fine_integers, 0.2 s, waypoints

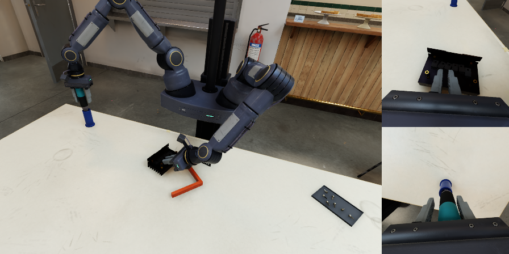R 336 -546 912, 1 1 -100, 33 -94 -1, 48. L 453 -45 796, -14 -81 -58, -98 18 0, 11. Base. Camera 1037 223 1420, -78 -24 -57, -33 94 6
33560,-54556,91157,-30874,-5224,-121,4819,45333,-4506,79579,14709,-17632,7687,1083,0,0,0

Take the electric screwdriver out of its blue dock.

33354,-54657,91051,-30893,-5232,-123,4819,45338,-4493,79582,14708,-17632,7688,1083,-2,9,0
